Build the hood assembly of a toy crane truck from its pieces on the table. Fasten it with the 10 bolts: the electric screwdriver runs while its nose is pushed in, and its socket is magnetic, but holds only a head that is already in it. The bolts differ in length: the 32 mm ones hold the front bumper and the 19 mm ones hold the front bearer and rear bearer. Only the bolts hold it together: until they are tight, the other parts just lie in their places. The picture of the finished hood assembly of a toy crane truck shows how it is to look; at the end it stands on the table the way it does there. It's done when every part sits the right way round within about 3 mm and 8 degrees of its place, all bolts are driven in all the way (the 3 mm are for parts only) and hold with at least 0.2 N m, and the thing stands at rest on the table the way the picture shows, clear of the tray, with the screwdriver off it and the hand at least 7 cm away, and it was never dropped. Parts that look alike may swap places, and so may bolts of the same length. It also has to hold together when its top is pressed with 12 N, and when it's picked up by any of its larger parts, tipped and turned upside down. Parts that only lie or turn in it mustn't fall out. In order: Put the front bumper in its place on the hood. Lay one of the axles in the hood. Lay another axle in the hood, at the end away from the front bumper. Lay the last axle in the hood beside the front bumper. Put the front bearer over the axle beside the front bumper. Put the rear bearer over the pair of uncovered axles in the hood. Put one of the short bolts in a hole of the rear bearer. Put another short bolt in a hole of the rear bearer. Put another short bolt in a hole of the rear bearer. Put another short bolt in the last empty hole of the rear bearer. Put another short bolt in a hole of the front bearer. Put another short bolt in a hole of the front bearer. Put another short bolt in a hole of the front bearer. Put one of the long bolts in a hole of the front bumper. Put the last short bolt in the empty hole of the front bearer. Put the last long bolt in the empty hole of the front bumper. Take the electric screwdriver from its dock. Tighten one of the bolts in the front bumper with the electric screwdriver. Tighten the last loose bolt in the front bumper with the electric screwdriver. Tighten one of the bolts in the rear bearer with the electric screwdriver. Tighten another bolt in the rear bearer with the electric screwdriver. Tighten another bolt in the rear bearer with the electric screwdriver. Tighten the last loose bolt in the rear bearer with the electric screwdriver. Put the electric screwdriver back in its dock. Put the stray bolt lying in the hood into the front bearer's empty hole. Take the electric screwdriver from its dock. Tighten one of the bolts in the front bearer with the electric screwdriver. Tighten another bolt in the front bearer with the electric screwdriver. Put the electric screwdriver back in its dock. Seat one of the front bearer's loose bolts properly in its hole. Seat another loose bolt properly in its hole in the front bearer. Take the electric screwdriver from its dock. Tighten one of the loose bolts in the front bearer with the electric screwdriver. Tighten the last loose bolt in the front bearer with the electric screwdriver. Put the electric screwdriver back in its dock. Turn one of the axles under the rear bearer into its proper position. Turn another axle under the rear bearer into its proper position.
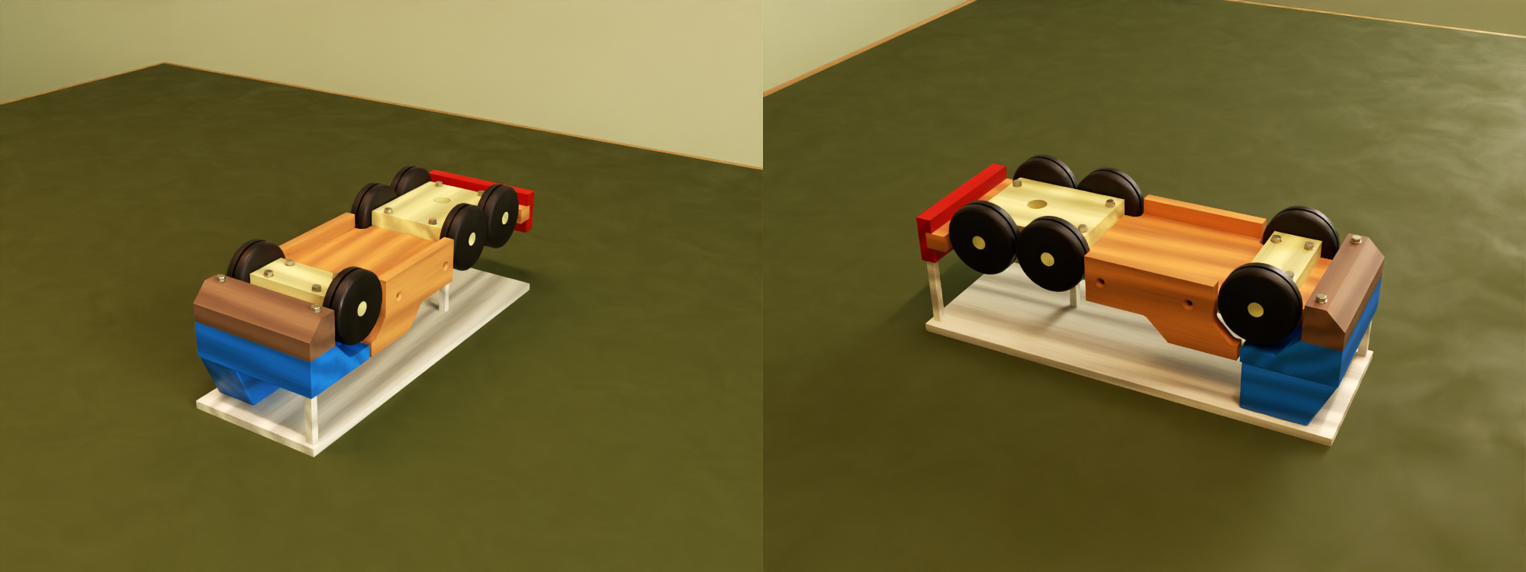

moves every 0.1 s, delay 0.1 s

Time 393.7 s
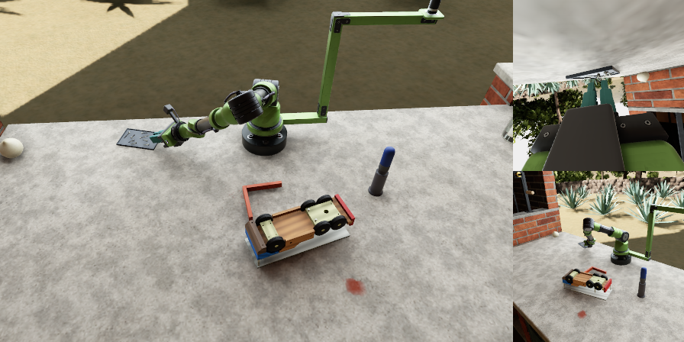C545 R407722511422550537457500410011e494642448

R482504508500503500500
R483505507500503500500
R487507505
R494507503
R499506501
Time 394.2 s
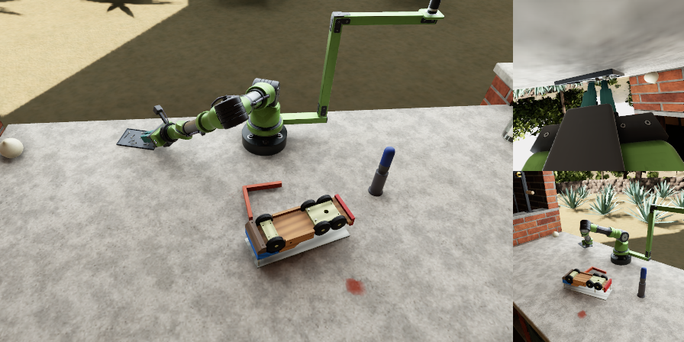C545 R398725514424550542452500412011e485647449

R500505500
R500503500
hold
R501503500500501499489
hold
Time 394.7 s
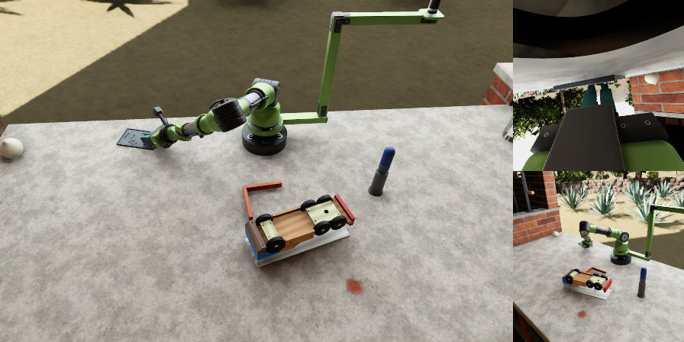C545 R397726515424549542452500412011e484649448

R500503499500500499500
R500503499
hold
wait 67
R501499499
R501494499
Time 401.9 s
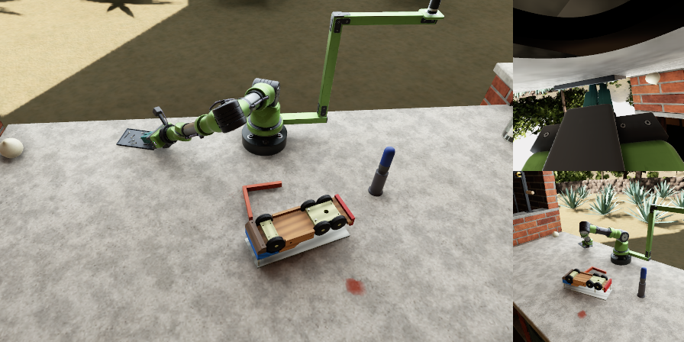C545 R397726515424549542452500413006e484649448

R500484496498500498500
R501476492497500496500
R502472480495501494500
R503472468493501493500
R506475458492501492500
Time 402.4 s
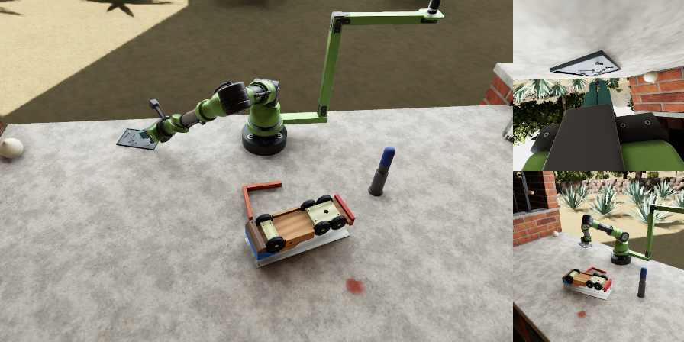C545 R398716508428557539451498413006e493632454

R509479453493501491500
R512483451493501492500e529489504
R514486450493501492500
R517488450493502492500
R519489450494502492500
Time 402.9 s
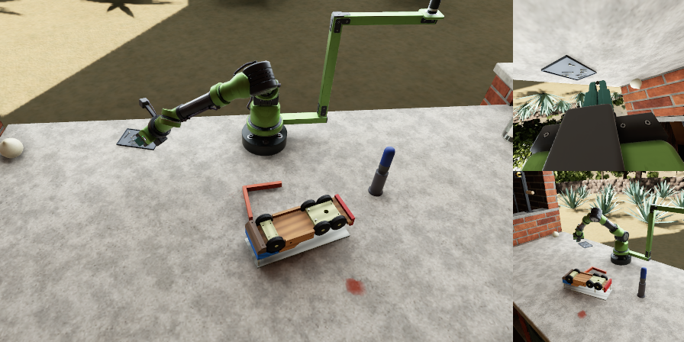C545 R404706483439572532449494414006e508625457

R522491451494501493500
R525493452494501493500e518499502
R527494454494501492500
R529494455494501492500
R531494457494502493500e514499503
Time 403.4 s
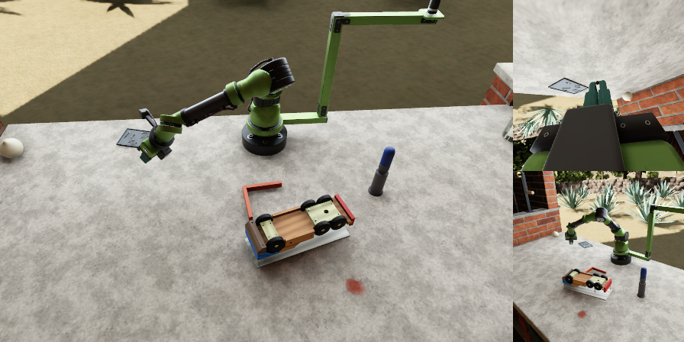C545 R417701457450583525446492416006e517624459

R534495458494502493500
R536495460495501492500
R538495461495501492500e513499504
R541497463494501493500
R544498465494502493500
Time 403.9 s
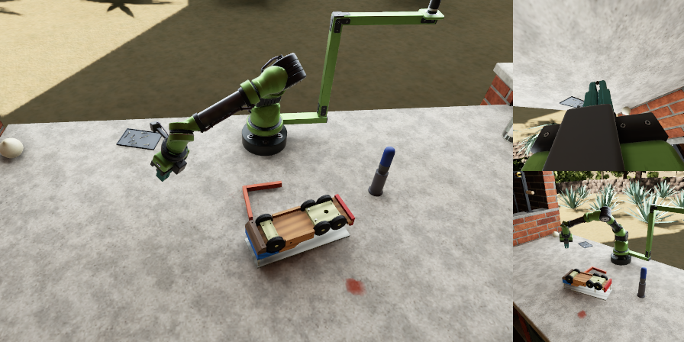C545 R436698435462591517443491419006e525623461

R545497467495502492500
R545496469495501492500e513499505
R547497472495501493500
R549498474495501493500
R550498477495502492500
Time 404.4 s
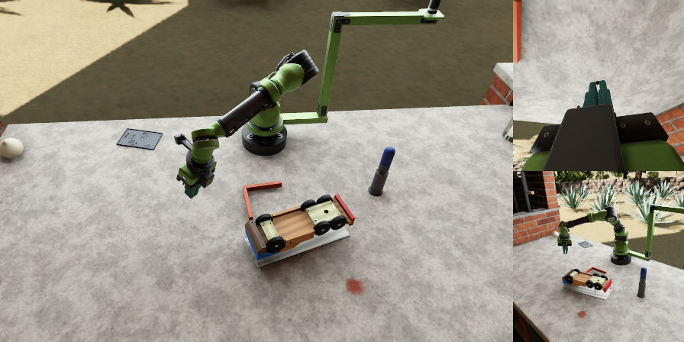C545 R461697419474596509439491421006e532622465

R551498480495502492500e515498510
R552499482495501493500
R552499484495501493500
R553499487495502492500e514497513
R554499490495502492500
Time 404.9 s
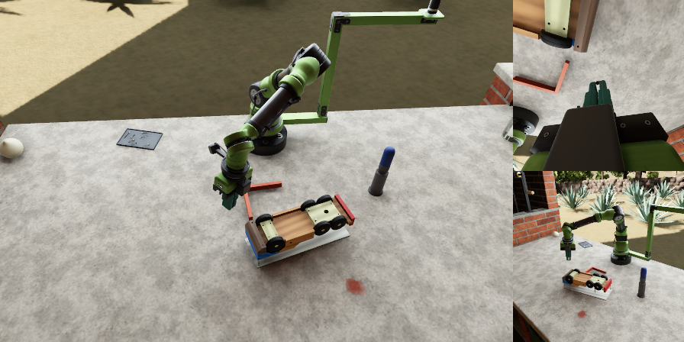C545 R486696409486599501436492423006e539621470

R555499493495501492500e516497516
R555499495495501492500
R555500498495502492500
R555500501495502491500e513496520
R555500504495502491500
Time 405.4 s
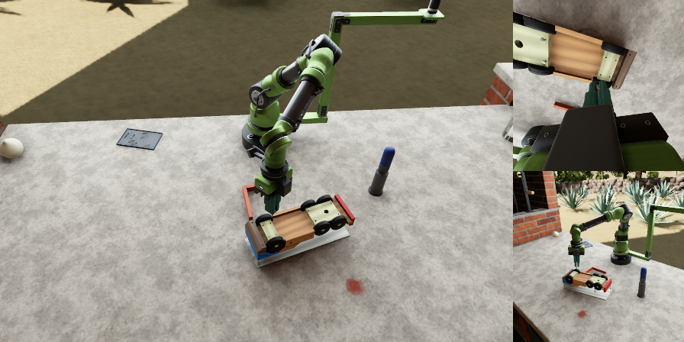C545 R519695406502600491433495426006e548618481

R554501506495501491500e503489523
R554501509495501490500e491482525
R553501511495502490500e484479524
R549502513494502490500e481481521
R543503513494502490500e481484517
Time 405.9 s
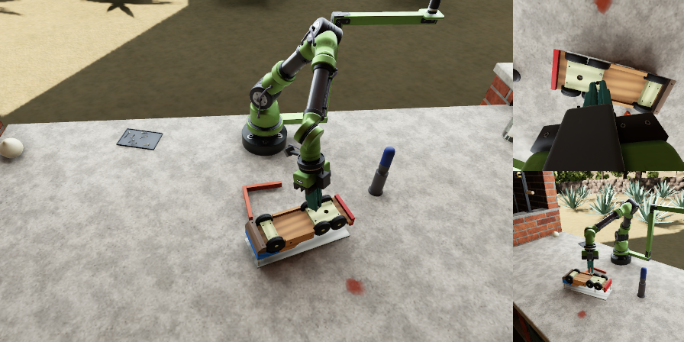C545 R547696410519596481430500429006e545610494

R530507509495502491500e483489508
R517512505497501493500e487494499
R506513502498500496500
R501511500e496500494
R500507500500500500500
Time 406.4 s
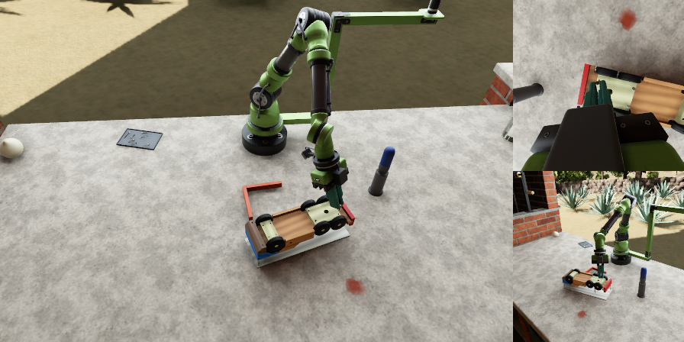C545 R559701413530592474428503430006e539607494

hold
hold
hold
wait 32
R500501500499500499500
R500501500498499498500e491497499
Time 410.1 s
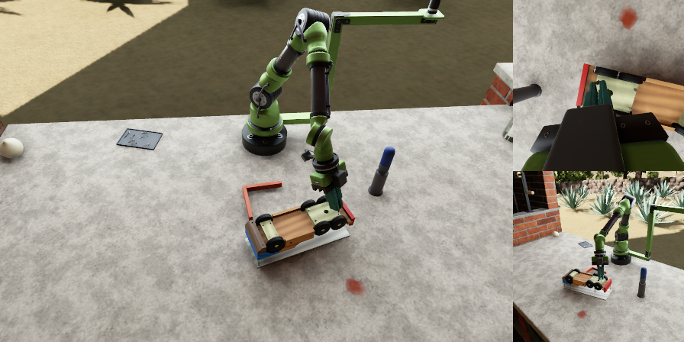C545 R559702413530592474428503430006e539607494

R500500500498499497500
R500499500498499497500
R500499500498499498500
R500500500
hold
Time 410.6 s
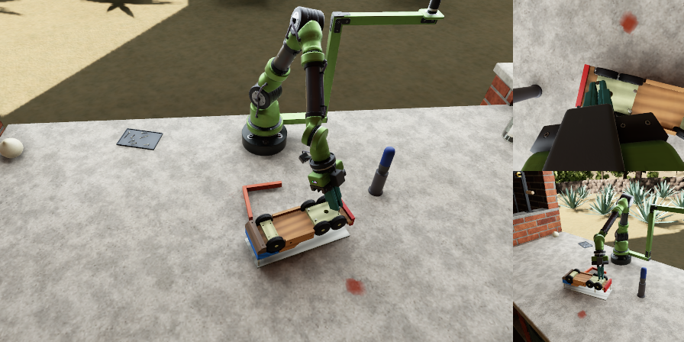C545 R559702413534589471430504429006e535606494

hold
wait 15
R500502500
R500503500
R500504500
R500504500
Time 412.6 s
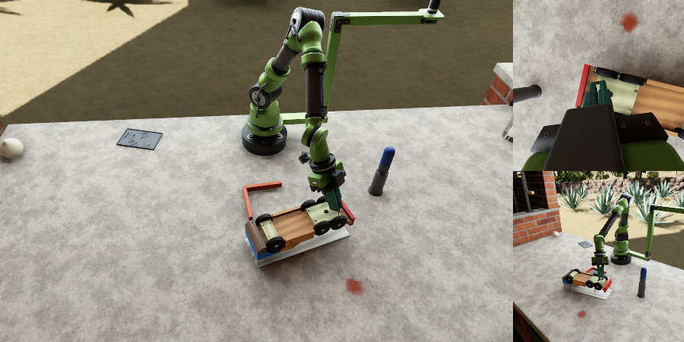C545 R559703413534589471430504429006e535606493

R500503500
R500503500
R500503500
R500503500
R500502500
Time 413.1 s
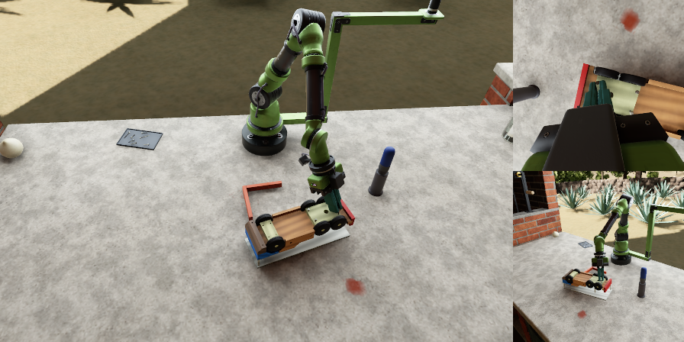C545 R559705413534589471430504429006e536607492

R500502500
hold
hold
hold
hold
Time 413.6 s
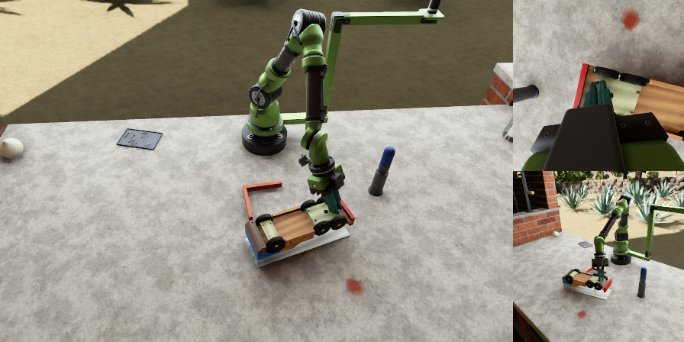C545 R559706413534589471430504429006e536607492

Re477495493
hold
R500501500500500499500
hold
R499502500
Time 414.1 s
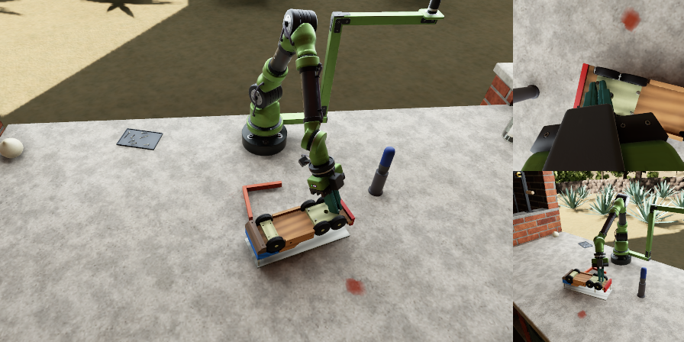C545 R559706413535589471430505429006e530606490

hold
hold
hold
hold
hold
R500501500
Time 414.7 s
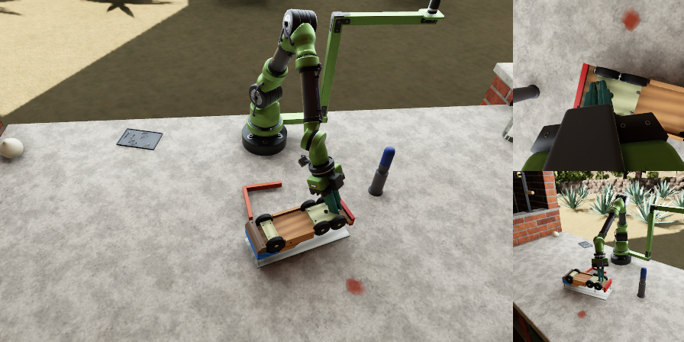C545 R559706413535589471430505429006e530606490

R500500500500500501515
R500500500500500500504
hold
hold
R499500500
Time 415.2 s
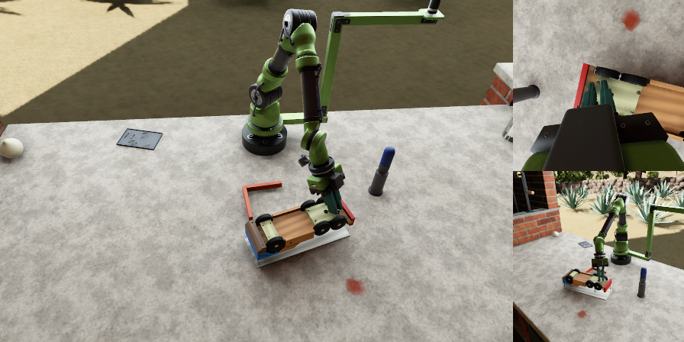C545 R559705413535589471430505429018e530606490

hold
R500500500
hold
hold
hold
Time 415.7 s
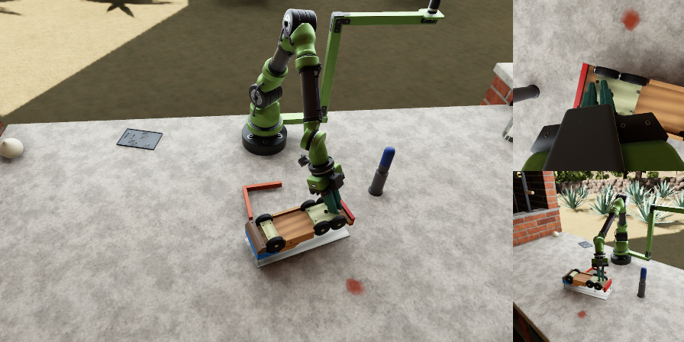C545 R559706413535589471430505429010e530606490

hold
hold
hold
hold
hold
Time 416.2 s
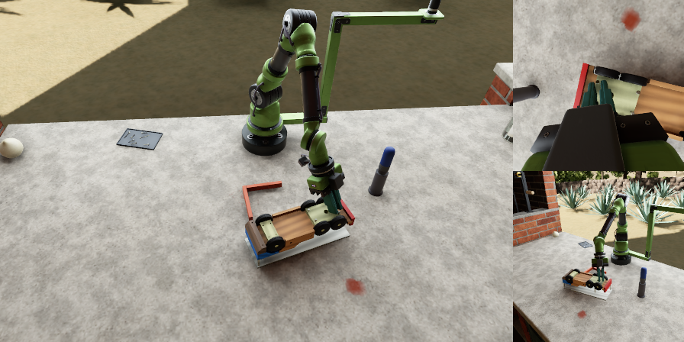C545 R559706413535589471430505429010e530606490

hold
hold
hold
hold
hold
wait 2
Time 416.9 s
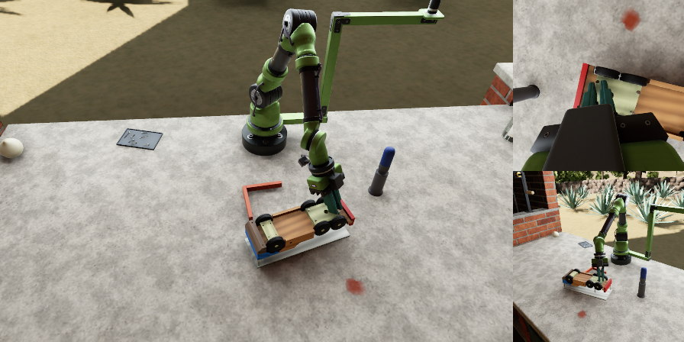C545 R559706413535589471430505429010e530606490

hold
hold
hold
hold
hold
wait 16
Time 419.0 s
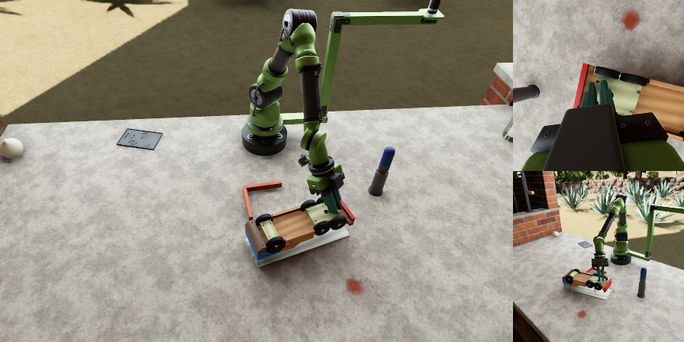C545 R559706413535589471430505429010e530606490

hold
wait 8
R500499500
R499496501
R497491501501501500500
R492485499501504500500
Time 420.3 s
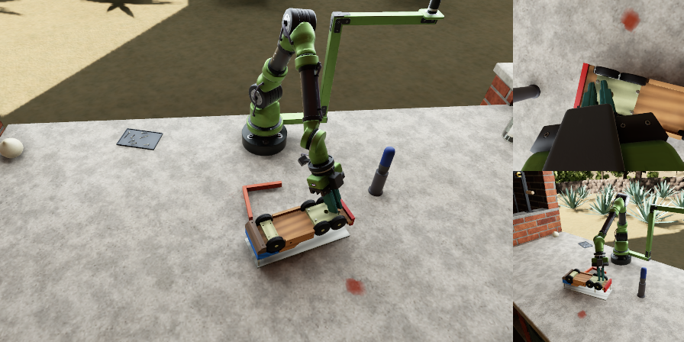C545 R558704414535589472429505429010e529605491

R485482496502510498500
R473484491504520496500
R464488488506528494500
R459492487507531493500
R457494487506532493500
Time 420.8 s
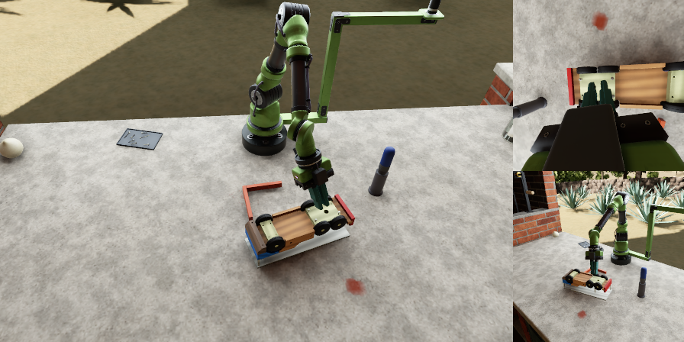C545 R546697410531589467411514456010e526603494

R456495489506533493500
R456497491506533492505
R455498493505533492500
R455499496504533492500
R455500498504533492497
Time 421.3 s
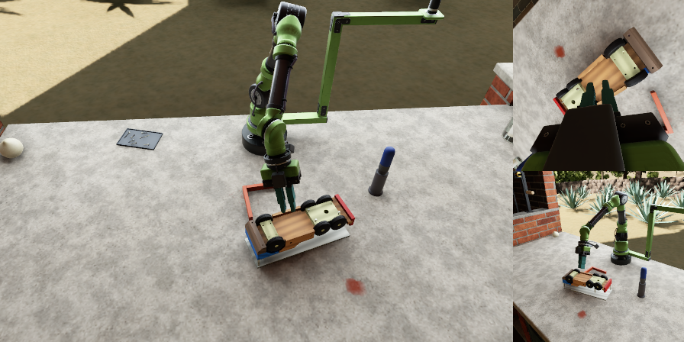C545 R519695405520589460408531523015e523603493

R454500500504532492500
R454500502503532492500e502502494
R454501504503533492500
R455502505502533491500
R455502507501533491500
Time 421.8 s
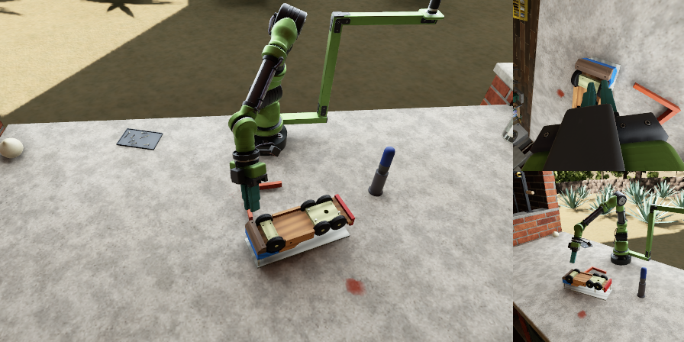C545 R495695406509589456444541572012e523604490

R455502510501533492500
R455503512501532492500
R456504514501532491500
R458503515500532492500e502506487
R465503515499528493500
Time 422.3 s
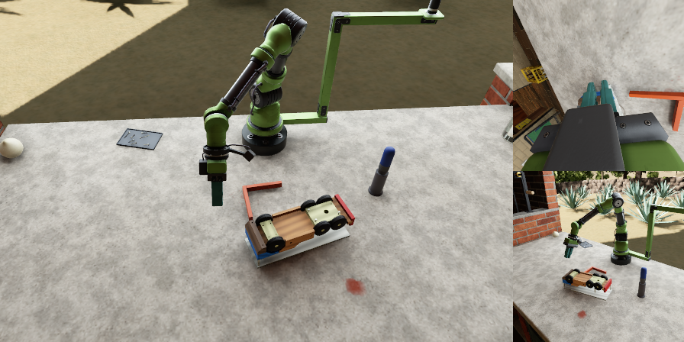C545 R471696413496590456502544590012e523606484

R472503513499522495500
R480502509500515496500
R488501506500509498500
R495501503500504499500
R499501501500501500500
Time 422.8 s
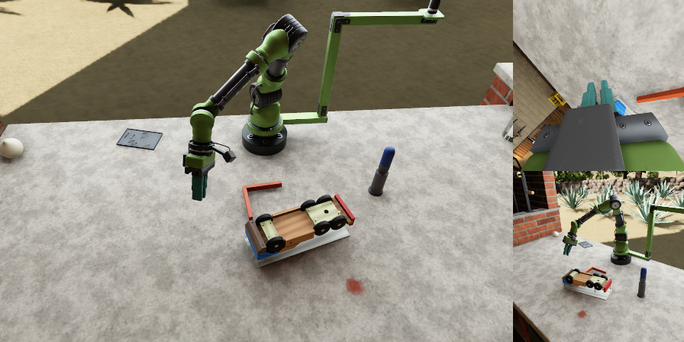C545 R462697417491590457527544586012e523608481

hold
hold
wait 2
R499500500500501500500
R495500502500504499500
R489501506500509498500
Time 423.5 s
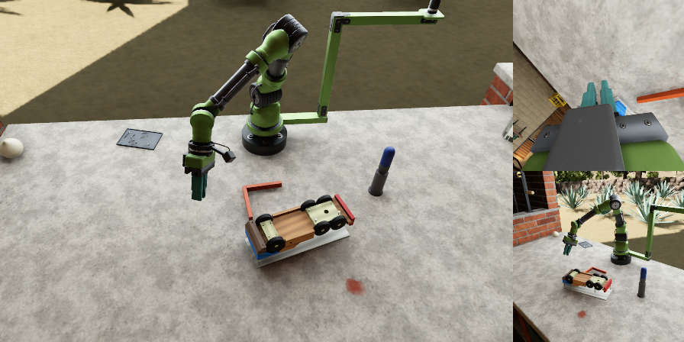C545 R462697417490590457528544585012e523608481

R482502511499515496500
R475504516498521495500
R469505521498527494500e498508485
R465505525498530493500
R465505528497531493500
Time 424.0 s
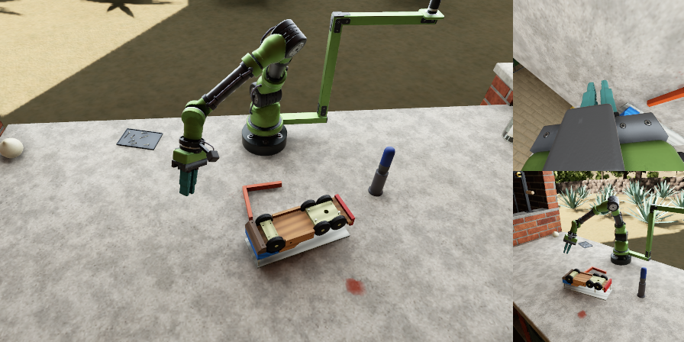C545 R451699424484590459556543571012e522610477

R466506529496532493500
R468507531496532493500
R469508532496532494500
R471508534496532494500
R472508535495532495500e489514482
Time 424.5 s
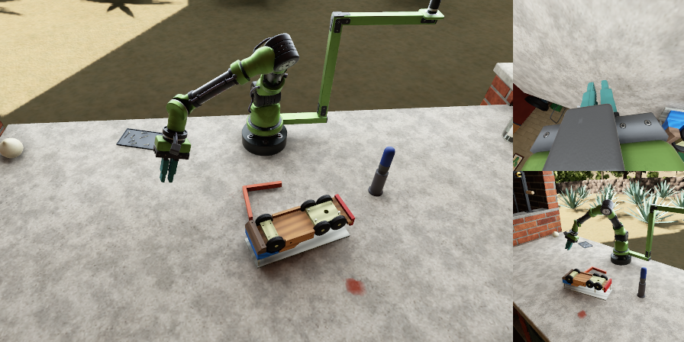C545 R431703442472590467592535518012e516616467

R474508536495532495500
R476508537495532495500
R478509538495532495500
R480510539494532496500
R482510541494532497500
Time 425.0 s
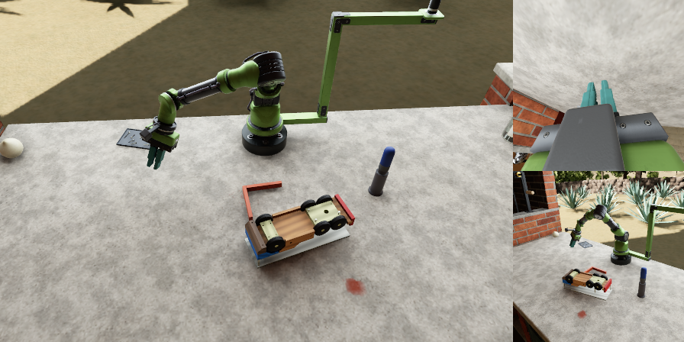C545 R418707462464590477588524459012e507624459

R483510542494532497500
R485511542494532497500
R487513543494532498500
R489514544494532498500
R491515544493532499500
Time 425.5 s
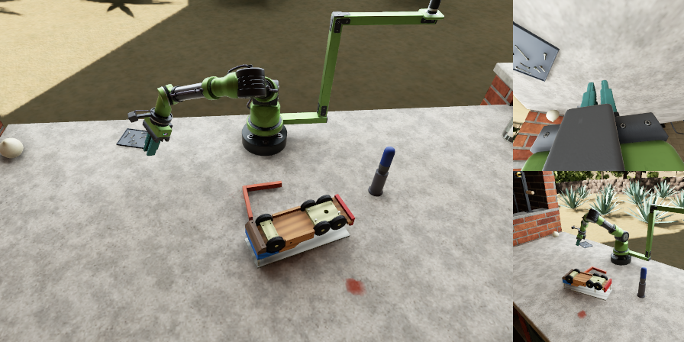C545 R410713482459590488554514417012e497630455

R493516542493531499500
R496516538494528500500e476520495
R498514532496524500500
R499512524497518500500
R499508515498511500500
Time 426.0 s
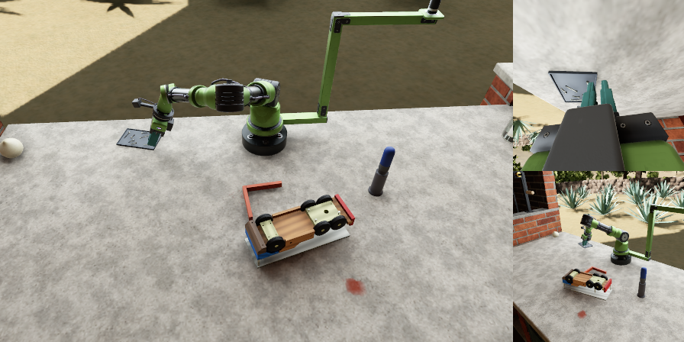C545 R407722505458591501500502400012e482640453

R500505509499506500500
hold
hold
hold
hold
hold
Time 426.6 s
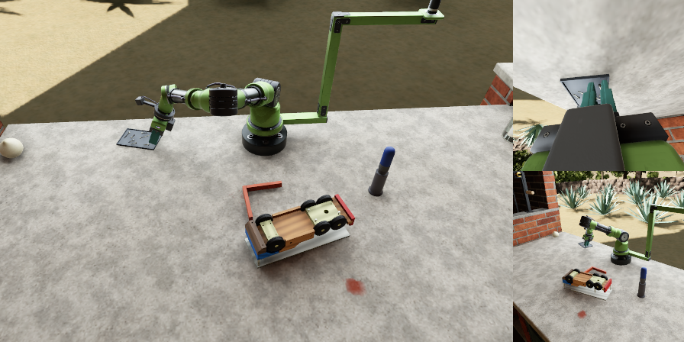C545 R407724508458591503493500400012e480641453

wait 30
R498501500
R494502501
R488503501500499500500
R482504502500498500500
R481505502
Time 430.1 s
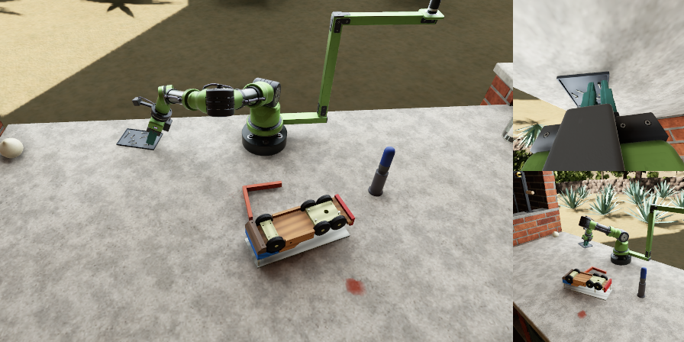C545 R402725508458591503494500400012e476643455

R487506501
R493506500
hold
hold
hold
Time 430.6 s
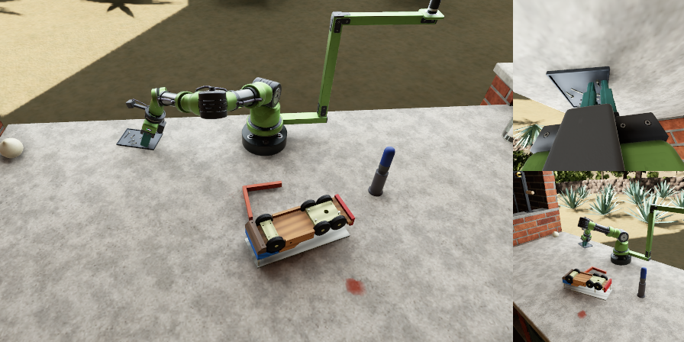C545 R398727509458591503494500400012e473645455

R500500500500500500497
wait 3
R500501500
R500503500
R500503500
R500502500
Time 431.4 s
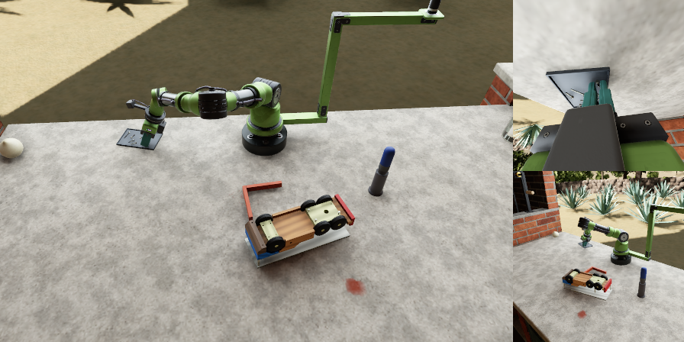C545 R398728509458591503494500400009e472645455

R500502500
R500502500500500500491
hold
hold
hold
hold
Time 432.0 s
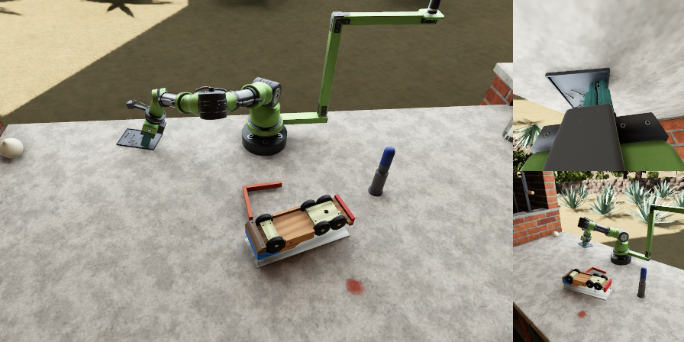C545 R398728508458591502494500400006e472645455

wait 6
R500499501
R500496501
R500493502500505500500
R499493502500512500500
R499495504500517500500
R499498504500519500500
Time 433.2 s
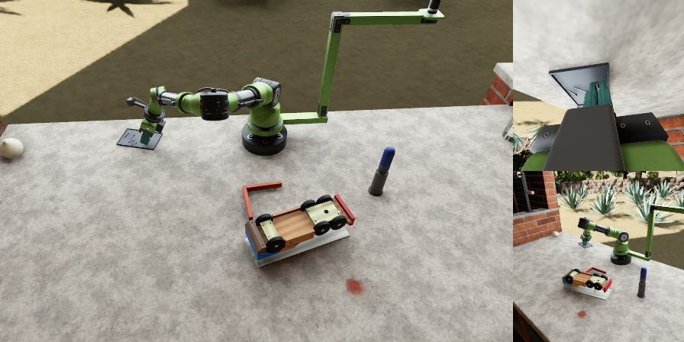C545 R398725509458591507483500401006e474645455

R499502504500515500500
R499506502500509500500
R499506501500504500500
R500506500500501500514
R500504500500500500505
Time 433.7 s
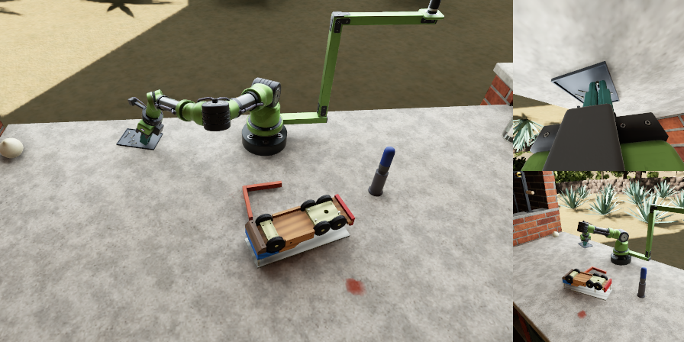C545 R398727511461591515464500407006e475651451

hold
R500500500
hold
hold
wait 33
R500497500
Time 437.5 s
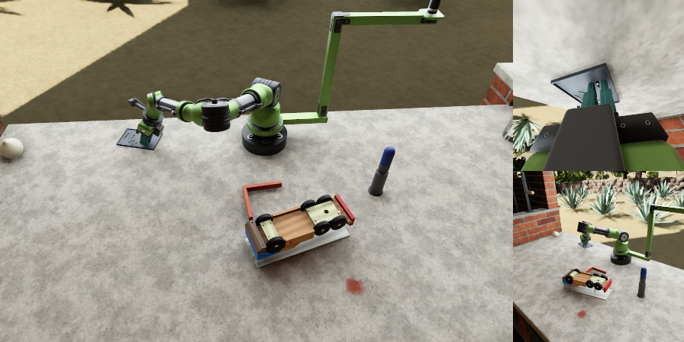C545 R398728511461591515464500407011e475652451

R500493500
R503487498502500505500
R508483497505500512500
R516485494507500519500e547518475
R524489491509500524500
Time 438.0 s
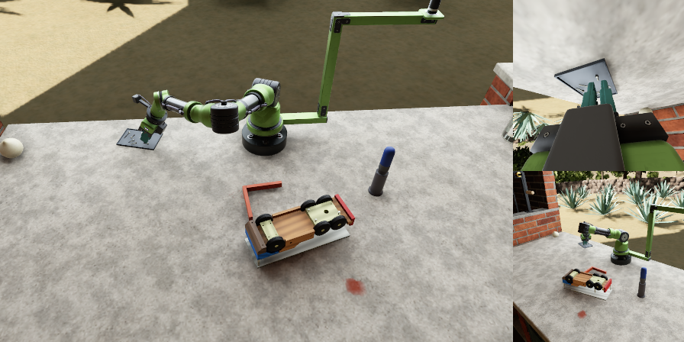C545 R400722510450585519464500407011e481651449

R525495492509500524500
R521500494508500521500
R513504496506500515500
R506505498504500510500
R502504499502500505500
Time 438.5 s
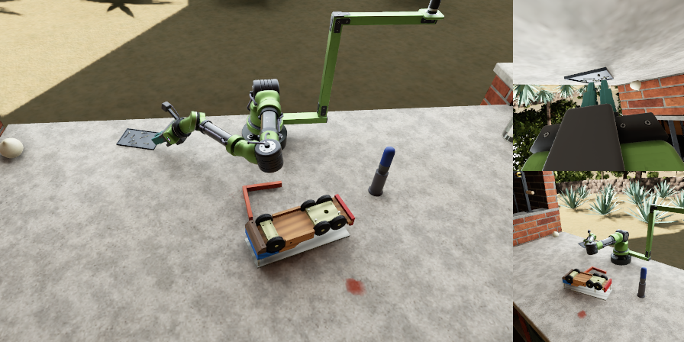C545 R411721506423557529465500406011e513680439

R501502500
hold
hold
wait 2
Re498494500
Re494476499
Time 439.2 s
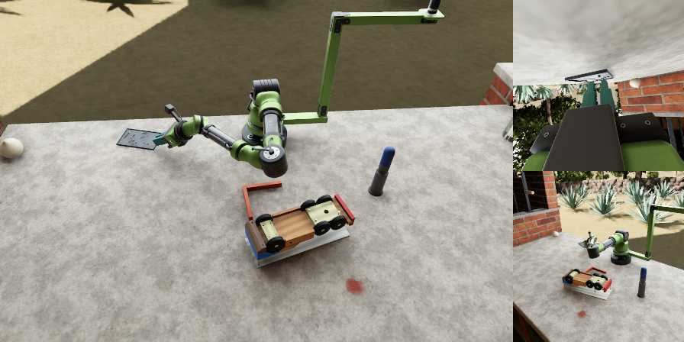C545 R411722506422556530465500406011e514682439

Re490462500
Re489458502
Re488461504
Re488464506
Re488467507
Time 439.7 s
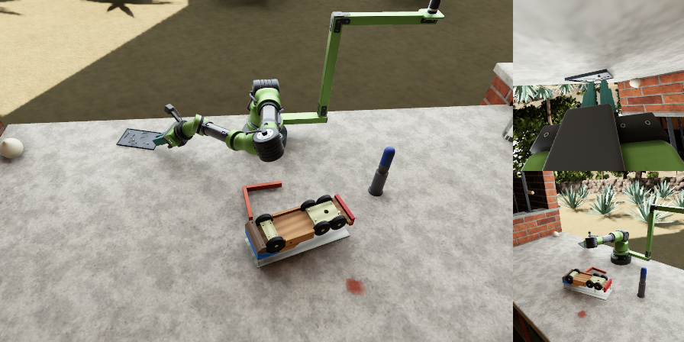C545 R411722506422556529465500406011e508661440

Re488470508
Re489473509
Re491479508
hold
hold
